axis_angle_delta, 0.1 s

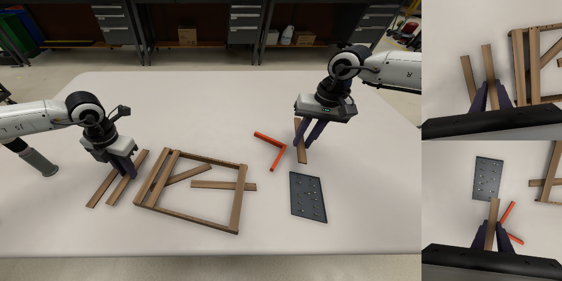R 516 -297 94, 0 0 -100, 26 97 0, 24. L 441 268 28, -1 0 -100, -26 -97 0, 24. Base. Head 0 48. Camera 149 0 513, 67 0 -74, 0 -100 0

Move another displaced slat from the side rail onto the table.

right position: 0.0 0.0 0.0; rotation: -0.62 -0.66 -0.41 0.2; gripper: 0.0
left position: 0.0 0.1 -1.3; rotation: -0.24 -0.97 0.07 0.2; gripper: 0.0
